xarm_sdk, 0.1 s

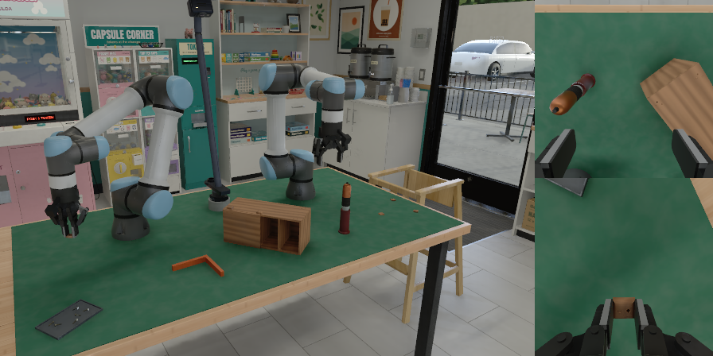R 313 -655 175, 0 -1 -100, -56 -83 1, 20. L 517 220 326, 0 0 -100, 0 -100 0, 85. Camera 1676 -737 758, -81 48 -32, 51 86 0
right.set_servo_cartesian([313.3, -655.2, 175.5, 179.3, -0.1, -34.1])
right.set_gripper_position(201)
left.set_servo_cartesian([517.2, 220.1, 325.8, 179.7, -0.1, 0.0])
left.set_gripper_position(850)

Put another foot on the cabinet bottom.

right.set_servo_cartesian([327.9, -619.2, 183.3, 179.5, -0.3, -25.2])
right.set_gripper_position(144)
left.set_servo_cartesian([517.2, 220.1, 325.8, 179.6, -0.1, 0.0])
